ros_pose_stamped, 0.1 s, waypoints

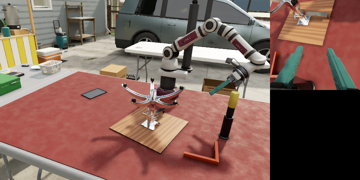R 270 272 176, 29 -69 -66, -90 3 -43, 52. Camera 1217 218 557, -86 -32 -40, -36 93 3
pose: {position: {x: 0.2704, y: 0.2716, z: 0.1756}, orientation: {x: 0.573, y: -0.709, z: 0.394, w: 0.115}}
gripper: {position: 0.0515}

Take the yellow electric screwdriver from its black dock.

pose: {position: {x: 0.2739, y: 0.2985, z: 0.1686}, orientation: {x: 0.675, y: -0.575, z: 0.443, w: 0.133}}
